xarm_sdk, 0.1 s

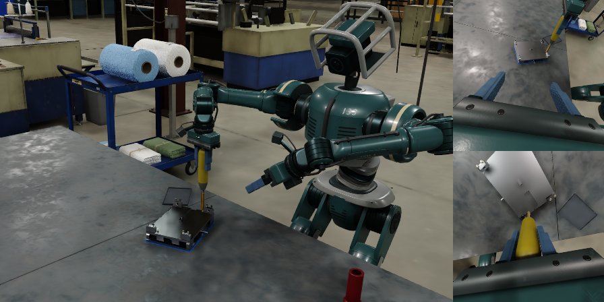R 401 -304 211, 0 0 -100, 2 -100 0, 34. L 513 48 296, 1 -78 -63, -100 -2 0, 90. Base. Camera 1440 791 816, -68 -65 -34, -70 72 3
right.set_servo_cartesian([400.9, -303.5, 211.3, 179.9, 0.2, 0.9])
right.set_gripper_position(264)
left.set_servo_cartesian([513.3, 47.8, 295.9, -180.0, -51.0, -89.1])
left.set_gripper_position(695)
base.move(0.0, 0.0, 0.0)

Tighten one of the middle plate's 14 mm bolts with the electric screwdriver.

right.set_servo_cartesian([400.8, -303.4, 212.1, 179.9, -0.1, 0.8])
right.set_gripper_position(1)
left.set_servo_cartesian([513.2, 47.9, 296.0, -180.1, -50.9, -88.9])
